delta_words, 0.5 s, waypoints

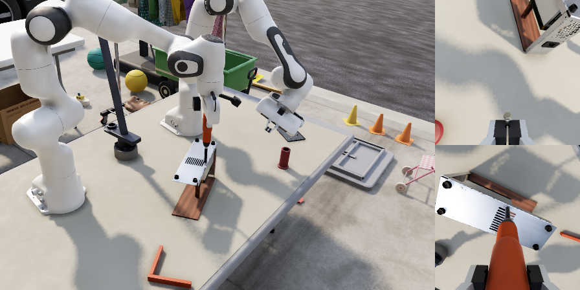R 8 668 1227, 0 100 -1, 20 -1 -98, 35. L 266 841 1495, -57 62 -54, -82 -40 40, 2. Camera 1012, 3 53 85, 100 -6 0

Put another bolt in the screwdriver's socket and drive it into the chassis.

R left 1 down 5 tipaway 1 tipright 1 close 35 L left 57 up 12 near 75 tipnear 21 cw 8 tipleft 1 close 2
